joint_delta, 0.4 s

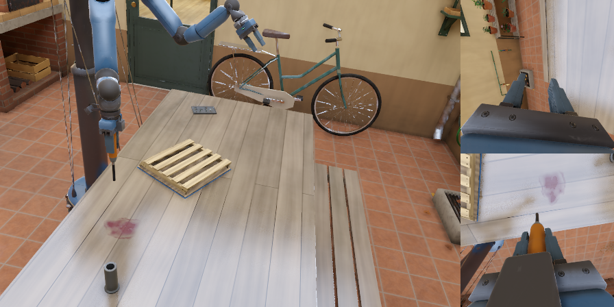R joints 65 21 92 0 -109 -65, 286 -654 291, 3 -7 -100, 0 -100 7, 30. L joints -15 42 92 0 -88 83, 741 41 544, 69 -19 -70, -64 29 -71, 44. Torso joints 845. Base. Camera 793 -1773 1065, -5 84 -54, 98 14 12

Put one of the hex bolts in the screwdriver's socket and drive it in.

R502503494501501499471 L497501499497500501500 B508553484
